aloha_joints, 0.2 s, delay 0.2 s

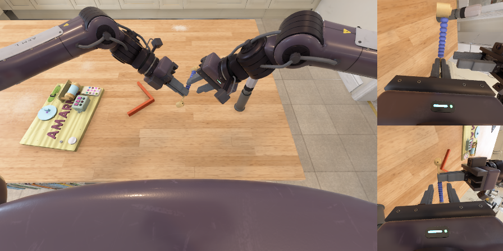R joints 95 53 -97 122 -44 -3 -4, 474 -22 225, 29 60 -74, 18 73 66, 33. L joints 80 43 -84 95 -57 30 -54, 475 15 192, -18 -73 -66, -29 -60 74, 3. Torso joints 699. Base. Head 0 62. Camera 120 0 631, 47 0 -89, 0 -100 0
[1.393, 0.749, -1.472, 1.662, -0.998, 0.524, -0.936, 0.03, 1.663, 0.920, -1.688, 2.125, -0.770, -0.044, -0.077, 0.30, 0.699, 0.000, 0.000, 0.000, -0.001, 1.082]

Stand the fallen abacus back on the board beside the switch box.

[1.393, 0.749, -1.472, 1.661, -0.998, 0.524, -0.936, 0.00, 1.634, 0.863, -1.702, 2.059, -0.752, -0.060, -0.102, 0.30, 0.699, 0.000, 0.000, 0.000, 0.000, 1.080]
